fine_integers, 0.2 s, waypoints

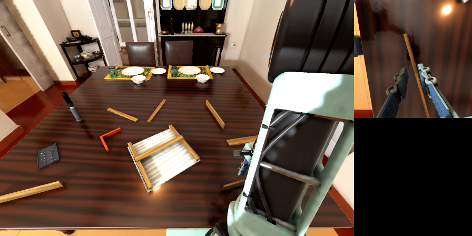R 294 -166 97, 0 0 -100, 97 26 0, 26. Base. Camera 4 134 690, 75 -1 -66, -1 -100 0
29413,-16602,9708,-19137,-24867,12,2613,0,0,0

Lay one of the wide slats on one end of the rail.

29464,-16503,9108,-19137,-24867,13,2614,-1,-1,0
